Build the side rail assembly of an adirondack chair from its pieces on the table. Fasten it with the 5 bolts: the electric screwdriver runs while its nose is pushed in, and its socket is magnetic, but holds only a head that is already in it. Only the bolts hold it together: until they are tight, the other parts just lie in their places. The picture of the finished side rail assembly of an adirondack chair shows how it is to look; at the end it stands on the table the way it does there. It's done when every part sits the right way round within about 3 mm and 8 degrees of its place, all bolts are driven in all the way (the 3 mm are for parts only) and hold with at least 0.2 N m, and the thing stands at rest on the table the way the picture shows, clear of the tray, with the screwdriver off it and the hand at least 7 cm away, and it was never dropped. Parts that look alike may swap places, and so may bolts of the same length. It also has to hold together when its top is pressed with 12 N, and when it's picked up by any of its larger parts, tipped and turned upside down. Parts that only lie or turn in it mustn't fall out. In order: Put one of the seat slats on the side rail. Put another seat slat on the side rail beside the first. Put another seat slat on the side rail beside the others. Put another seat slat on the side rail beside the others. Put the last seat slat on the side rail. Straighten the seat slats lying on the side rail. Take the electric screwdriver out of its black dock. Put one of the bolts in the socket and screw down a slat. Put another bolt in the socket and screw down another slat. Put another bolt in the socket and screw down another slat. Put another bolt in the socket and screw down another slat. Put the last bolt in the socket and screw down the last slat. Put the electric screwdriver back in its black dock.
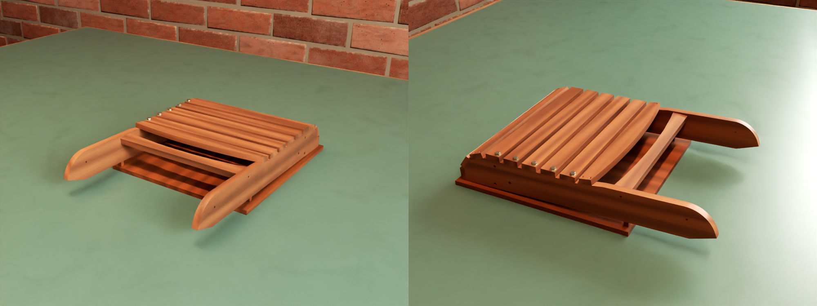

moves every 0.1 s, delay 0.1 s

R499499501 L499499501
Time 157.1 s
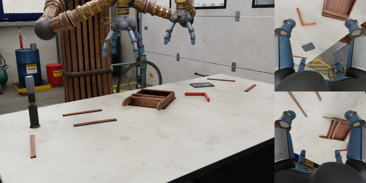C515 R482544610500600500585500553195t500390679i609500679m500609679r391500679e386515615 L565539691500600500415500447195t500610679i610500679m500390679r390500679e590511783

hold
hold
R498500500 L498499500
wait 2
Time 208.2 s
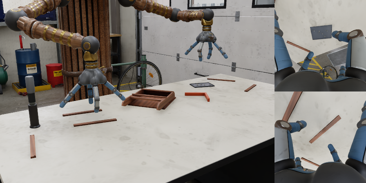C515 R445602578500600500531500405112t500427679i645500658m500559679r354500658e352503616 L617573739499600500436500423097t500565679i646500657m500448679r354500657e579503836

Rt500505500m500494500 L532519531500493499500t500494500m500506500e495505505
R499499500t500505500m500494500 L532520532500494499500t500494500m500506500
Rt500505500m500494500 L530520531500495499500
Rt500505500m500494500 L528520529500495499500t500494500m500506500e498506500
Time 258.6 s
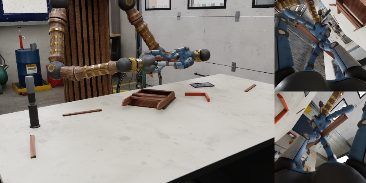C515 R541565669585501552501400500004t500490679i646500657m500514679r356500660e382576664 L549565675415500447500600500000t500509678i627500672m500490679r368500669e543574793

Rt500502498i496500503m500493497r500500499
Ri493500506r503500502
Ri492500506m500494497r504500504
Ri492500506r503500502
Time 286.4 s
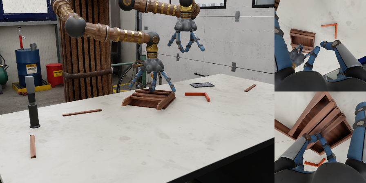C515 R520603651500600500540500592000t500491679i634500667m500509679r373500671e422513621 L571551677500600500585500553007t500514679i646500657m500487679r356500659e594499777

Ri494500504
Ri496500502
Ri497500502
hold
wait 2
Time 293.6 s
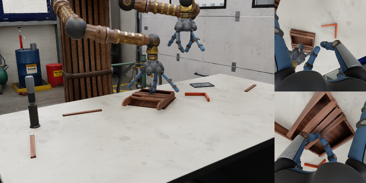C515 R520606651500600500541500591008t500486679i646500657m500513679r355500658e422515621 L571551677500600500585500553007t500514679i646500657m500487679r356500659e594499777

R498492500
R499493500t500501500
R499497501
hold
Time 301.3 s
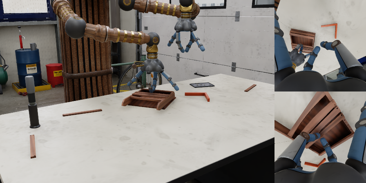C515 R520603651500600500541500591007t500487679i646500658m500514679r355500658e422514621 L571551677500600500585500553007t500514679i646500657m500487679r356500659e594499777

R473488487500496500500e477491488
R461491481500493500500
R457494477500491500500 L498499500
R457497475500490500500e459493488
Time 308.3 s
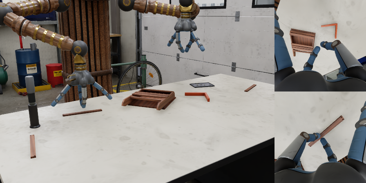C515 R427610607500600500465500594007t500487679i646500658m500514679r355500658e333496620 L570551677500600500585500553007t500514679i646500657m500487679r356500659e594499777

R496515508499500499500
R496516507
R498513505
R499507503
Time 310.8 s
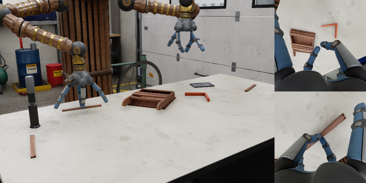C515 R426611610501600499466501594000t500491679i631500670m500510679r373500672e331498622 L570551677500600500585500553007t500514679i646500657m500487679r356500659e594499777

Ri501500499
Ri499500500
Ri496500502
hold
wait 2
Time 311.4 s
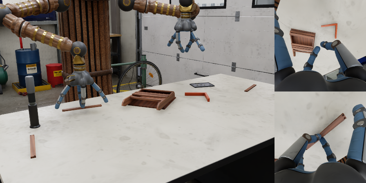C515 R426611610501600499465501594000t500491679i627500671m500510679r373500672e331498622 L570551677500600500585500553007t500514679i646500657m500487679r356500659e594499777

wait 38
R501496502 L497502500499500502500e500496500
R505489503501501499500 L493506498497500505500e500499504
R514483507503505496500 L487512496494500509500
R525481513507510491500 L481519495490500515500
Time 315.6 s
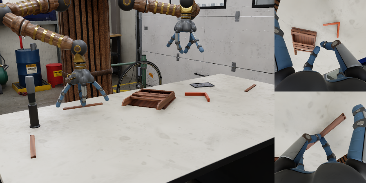C515 R428608611502600501467500594000t500491679i627500671m500510679r373500672e331497622 L568553676494600497585506553007t500514679i646500657m500487679r356500659e594499779

R532482518511514487500 L478521494487499519500
R534484521513516486500e493523509 L477521494486499520500e483550522
R533487520515516486500 L478519493486500520500
R533490518516516486500 L479518493486500521500
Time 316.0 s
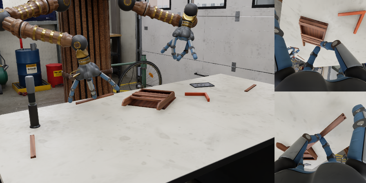C515 R441601618519597512485491598000t500491679i627500671m500510679r373500672e328503625 L559561673470594482579535550007t500514679i646500657m500487679r356500659e589518787

R531492516517516486500 L480518494485500521500
R529492515518515487500e496535516 L481518495485499520500
R528492515519515487500 L481517496486499520500
R527492514519514488500 L481517495486500521500e464545506
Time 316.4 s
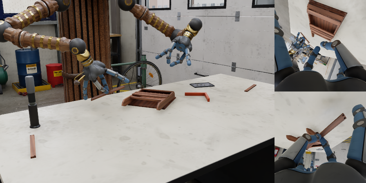C515 R456596625543586528504467594000t500491679i627500671m500510679r373500672e326517631 L549569669443574464563567539007t500514679i646500657m500487679r356500659e577541796

R528492515520513489500 L481518493486500521500
R527493515522512490500e508537518 L481519493487500520500
R527493516522511490500 L479518491487500520500
R528492516522510491500 L478518490486500520500
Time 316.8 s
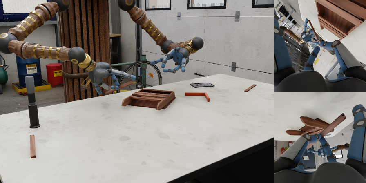C515 R471592632565563542515435575000t500491679i627500671m500510679r373500672e328534639 L539577666422540451533592521007t500514679i646500657m500487679r356500659e560561798

R528492516523509491500e517538520 L475518489487500520500
R529492516524508491500 L472517489488500519500
R531491517524507492500 L473513489490500514500e470519485
R533490518524506492500 L479507490495500508500
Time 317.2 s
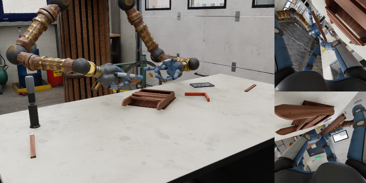C515 R485587639579536550513411545000t500491679i627500671m500510679r373500672e335550648 L527583661415505447504600503007t500514679i646500657m500487679r356500659e540576792

R535490519524504492500e531532519 L488503494
R537490520523503493500 L495501498500500500500
R533492517519502495500
R524493513513501496500
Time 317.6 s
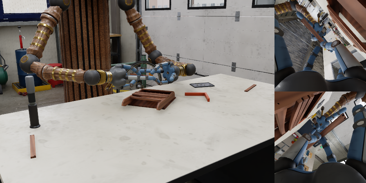C515 R502582647584509554504401510000t500491679i627500671m500510679r373500672e348564655 L522585658415500447500600500007t500514679i646500657m500487679r356500659e535578789

R514495508507501497500e514508506
R505498503503501499500
R500499501
hold
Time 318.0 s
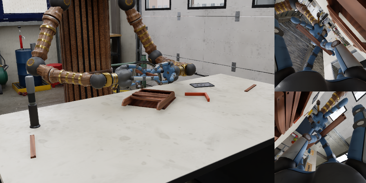C515 R507581649584501554501400500000t500491679i627500671m500510679r373500672e355568658 L522585658415500447500600500007t500514679i646500657m500487679r356500659e535578789

hold
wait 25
L497497500
L494494497
L490492494500499500500
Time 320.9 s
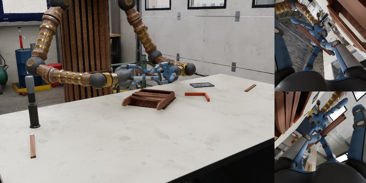C515 R507581649585501553501400500000t500491679i627500671m500510679r373500672e355568658 L522584658415500447500600500007t500514679i646500657m500487679r356500659e535578789

L487492492
L487493493
L489496495
L493498497
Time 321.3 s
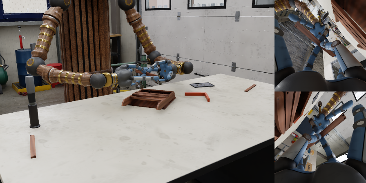C515 R507581649585501553501400500000t500491679i627500671m500510679r373500672e355568658 L518581655416500446500600500007t500514679i646500657m500487679r356500659e533579788

hold
hold
Lt500497500m500504500
Lt500496500m500505500
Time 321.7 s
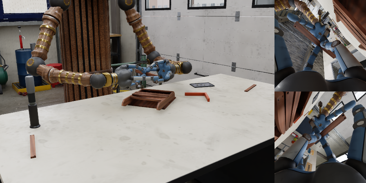C515 R507581649585501553501400500000t500491679i627500671m500510679r373500672e355568658 L516581654416500446500600500007t500514679i646500657m500487679r356500659e533580787

Lt500495500m500506499
Lt500495500m500506499
Lt500499500m500502499
Lt500497498i497500503m500506497r501500500
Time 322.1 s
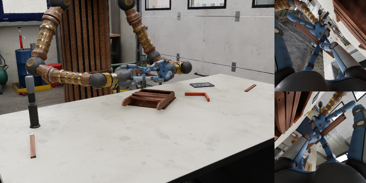C515 R507581649585501553501400500000t500491679i627500671m500509679r373500672e355568658 L516581654416500446500600500000t500509679i646500657m500491680r356500659e533580787

Lt500497497i493500506m500507495r504500503
Lr505500504
Li493500505r503500502
Li493500505m500507496r501500500
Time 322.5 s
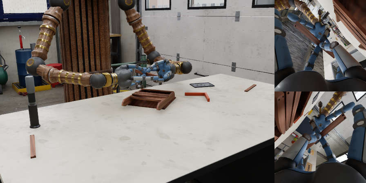C515 R507581649585501553501400500000t500491679i627500671m500509679r373500672e355568658 L516581654416500446500600500000t500510679i640500663m500491679r364500666e533580787

Li492500506r499500499
Li492500505r497500498
Li494500504
Li496500502
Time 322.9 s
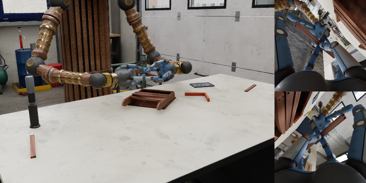C515 R507581649585501553501400500000t500491679i627500671m500509679r373500672e355568658 L516581654416500446500600500000t500510678i630500670m500491679r368500669e533580787

Li497500502
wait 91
Rm500494497
Rt500502498i506500496m500497498r494500496
Rt500498499i513500491m500501499r485500490
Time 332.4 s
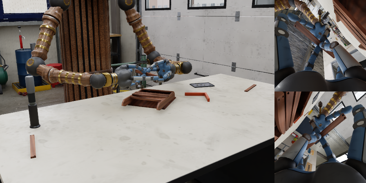C515 R507581649585501553501400500000t500491679i627500671m500509679r373500672e355568658 L516581654416500446500600500000t500510678i626500672m500491679r365500667e533580787

Rt500496500i515500490m500504500r484500489
Ri511500492m500505501r487500490
Rt500496501i508500494m500504501
hold
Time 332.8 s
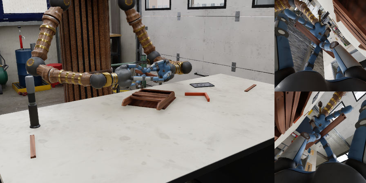C515 R507581649585501553501400500005t500488678i642500661m500513679r356500659e355568658 L516581654416500446500600500000t500510679i626500672m500491679r365500667e533580787

Rt500497501
R497500499 L500499501
R491500493 L502500503e505498501
R484500485499500502500t500501500m500499500 L504502504501500499500
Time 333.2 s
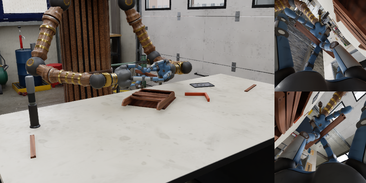C515 R506581648585501553501400500009t500485679i646500658m500514679r355500659e355568658 L516581654416500446500600500000t500510679i626500672m500491679r365500667e533580787

R480501474497500505500e489486485 L505504504504500497500
R479502464496500507500 L504505503507500495500
R482504457496500508500e496475471 L504505502511499492500
R485506454496500509500 L503504501513499491500
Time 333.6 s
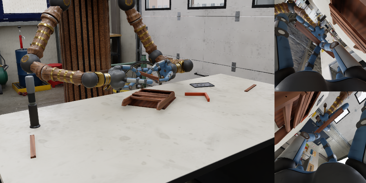C515 R499582638585508553507400504007t500486679i646500658m500513679r355500659e350563653 L518583655416507446504600506000t500510679i626500672m500491679r365500667e536578789

R484505454495500510500e500470469 L502503501513499490500
R482504455494500511500 L502503502513499490500
R482503456494501512500 L502503502513498490500e526482502
R483504457494501512500 L501503501512498490500
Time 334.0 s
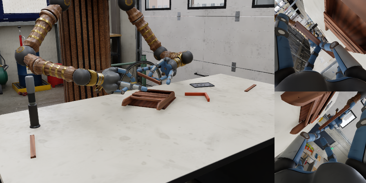C515 R491585617582524552522403510007t500486679i646500658m500513679r355500659e349551640 L519586655420530449519595526000t500510679i626500672m500491679r365500667e546572791

R483504455493501512500e507465472 L501502500512498490500
R483504453493501513500 L501502500513497490500
R484503454493501514500 L501502501512497490500
R484502457493501514500e513466477 L501503501512497490500
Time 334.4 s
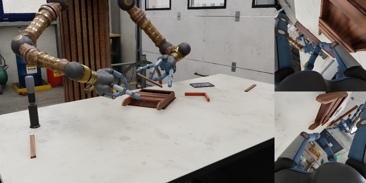C515 R481588593575546547543412519007t500486679i646500658m500513679r355500659e350536629 L520589655429554454533582546000t500510679i626500672m500491679r365500667e557564791

R485502458492502514500 L500503501512497490500
R485503459492502514500 L500503501512497490500e523477485
R482504459492502514500 L500503501512496489500
R477505460492502514500e518472485 L500502500511496489500
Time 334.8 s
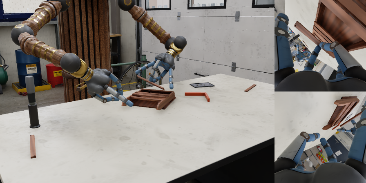C515 R473591574564565540561425526007t500486679i646500658m500513679r355500659e356522620 L521591655441572463542566562000t500510679i626500672m500491679r365500667e566555786

R471505465492502514500 L499503500511496489500
R466504468492502514500e506476491 L499503500511496489500
R464503470492502514500 L499503500511495489500
R463502470492502514500 L500504500511495489500
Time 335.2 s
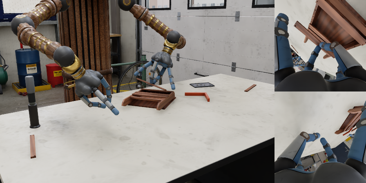C515 R459594558549581531576442531007t500486679i646500658m500513679r355500659e359511615 L522593655457586473547547575000t500510679i626500672m500491679r365500667e573547777

R463502471492502514500e506481494 L500504500510495489500
R464503472492501513500 L499504501510495488500
R463504473492501513500e508485495 L499504501510495488500
R463505473492502512500 L500505500510495488500e503482466
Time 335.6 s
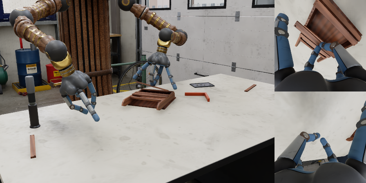C515 R441596544533592521586462535007t500486679i646500658m500513679r355500659e360503613 L522596656475596484547526584000t500510679i626500672m500491679r365500667e577540765

R464506471492502512500 L500506500510495488500
R465507470493502511500 L500507500509495488500
R465508471493502511500 L499509500507496490500
R464506473493502510500e517499498 L500508501505497492500
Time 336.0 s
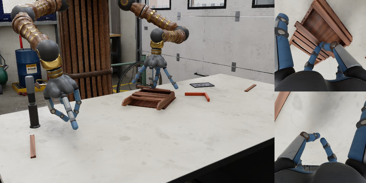C515 R424599531517598510592481535007t500486679i646500658m500513679r355500659e362499611 L523599655494600497543506590000t500510679i626500672m500491679r365500667e576533751

R463504476494501509500 L500507502
R461504479494501509500 L499505502
R458507486495501507500 L499503502500500500500
R456509493496501505500e490504501
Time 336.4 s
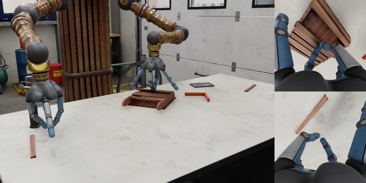C515 R408602520505600503594495534007t500486679i646500658m500513679r355500659e366498611 L523602656499600500542500591000t500510679i626500672m500491679r365500667e575532747

R455511502
R461511507
R473512506
R486511505
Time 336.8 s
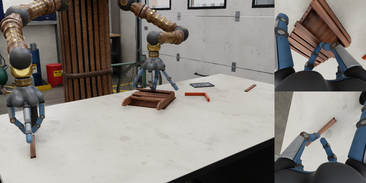C515 R387607520500600500594500533007t500486679i646500658m500513679r355500659e355499613 L522602655500600500541500591000t500510679i626500672m500491679r365500667e575533746

R496506504500500501500
hold
hold
hold
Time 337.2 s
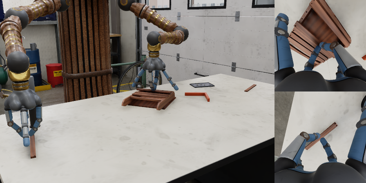C515 R385610521500600500594500533007t500486679i646500658m500513679r355500659e354501614 L523603656499600500541500591000t500510679i626500672m500491679r365500667e575533747

R499498501
hold
hold
hold
hold
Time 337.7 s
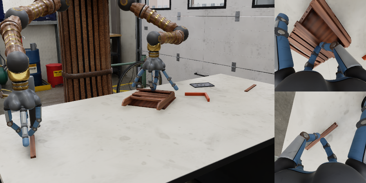C515 R385610520500600500594500533007t500486679i646500658m500513679r355500659e354502614 L523603655499600500541500591000t500510679i626500672m500491679r365500667e575533746

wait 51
L501502501
L501504501
L501505501
L501505501
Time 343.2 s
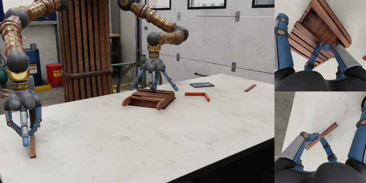C515 R385610520500600500594500533007t500486679i646500658m500513679r355500659e354502614 L523604655499600500542500591000t500510679i626500672m500491679r365500667e575533747

L501503501
L501502502
L500501502
L500501501
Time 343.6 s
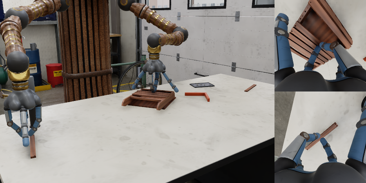C515 R385610520500600500594500533007t500486679i646500658m500513679r355500659e354501614 L523605655499600500541500591000t500510679i626500672m500491679r365500667e574534747

Lt500498499i505500497m500504498r498500498
Lt500501499i514500491m500499499r495500496
Lt500503500i516500489m500496500r494500495
Li512500491m499495500
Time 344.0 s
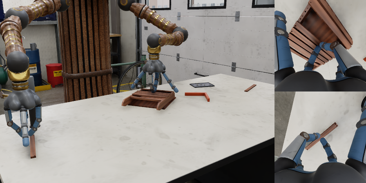C515 R385610520500600500594500533007t500486679i646500658m500513679r355500659e354502614 L523606655499600500541500591000t500511678i636500666m500491678r364500666e574534747

Lt500503501i507500494r495500496
Li504500496m500498501r495500496
Li503500497r495500496
L500498501r495500495
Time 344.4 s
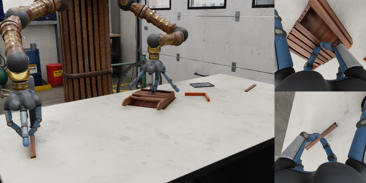C515 R385610520500600500594500533007t500486679i646500658m500513679r355500659e354502614 L523606655499600500541500591006t500514679i644500660m500488678r359500662e574534747

L500495501i504500496r496500496
L500492502t500499500m500499500r496500496
L500494502r497500497
Li503500497
